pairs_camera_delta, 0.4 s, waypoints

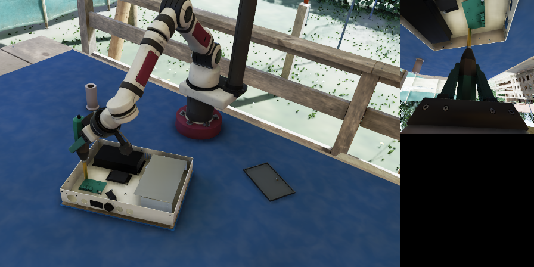R -327 30 980, -63 36 69, -52 47 -72, 34. Camera 768, 9 -81 -58

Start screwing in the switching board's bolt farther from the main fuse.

position x=+0 y=-1 z=+1 rotation rx=-0.5 ry=-0.2 rz=+0.2 grip=-34
